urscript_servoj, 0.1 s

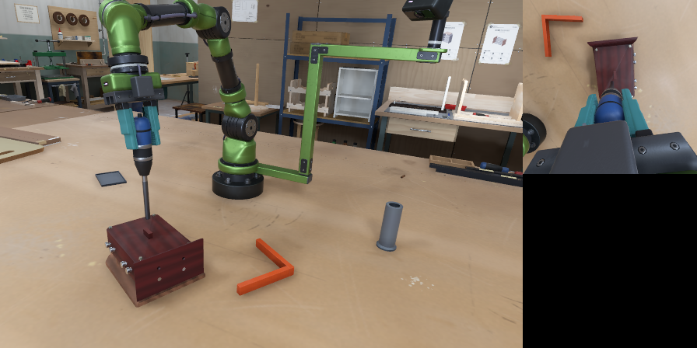R joints 9 20 12 79 -20 94 -100, 451 41 271, 6 21 -98, 95 -30 -1, 35. Camera 928 512 450, -85 -39 -35, -44 90 5
servoj([0.1626, 0.3413, 0.2043, 1.3765, -0.3443, 1.6431, -1.7517])
rq_move(159)

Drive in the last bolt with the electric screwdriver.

servoj([0.1043, 0.4454, 0.2111, 1.2173, -0.3907, 1.6929, -1.7030])
rq_move(184)
